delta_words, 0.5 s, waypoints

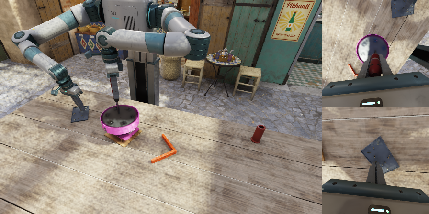R -466 656 873, 18 97 13, -88 10 47, 3. L -204 453 719, 0 100 1, -27 -1 96, 30. Base. Camera 698, 1 59 81, 100 -2 0

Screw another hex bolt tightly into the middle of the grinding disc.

R right 24 up 34 near 31 tipnear 22 ccw 27 tipright 22 open 3 L down 4 tipaway 0 close 11 B500500500
